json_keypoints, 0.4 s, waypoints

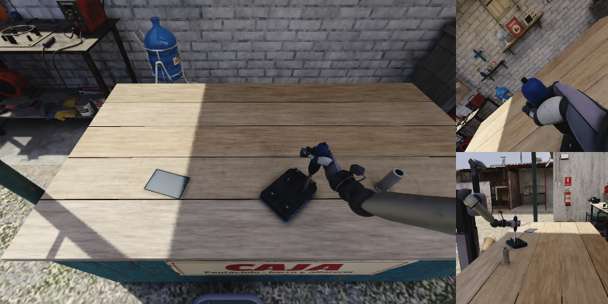R 518 -234 204, 50 87 -3, 85 -50 -16, 0, tips 12 40 101, 17 38 103, 4 39 102, -10 41 100. Base. Head 0 50. Camera 128 -3 663, 64 0 -77, 0 -100 0
{"arm": {"points": [457.7, -338.3, 207.3, 509.1, -229.4, 205.9, 526.1, -239.3, 202.7], "thumb": [11.7, 40.5, 100.7], "index": [17.4, 37.6, 102.9], "middle": [3.7, 39.1, 102.3], "ring": [-9.7, 41.2, 99.9]}, "base": [0.0, 0.0, 0.000], "head": [-0.001, 0.871]}

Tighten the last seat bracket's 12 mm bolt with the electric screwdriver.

{"arm": {"points": [457.9, -339.5, 200.9, 509.3, -230.6, 198.8, 526.4, -240.6, 195.6], "thumb": [23.7, 62.4, 88.7], "index": [15.4, 15.7, 88.0], "middle": [4.1, 34.3, 99.4], "ring": [-9.7, 40.9, 99.8]}, "base": [0.0, 0.1, 0.000]}
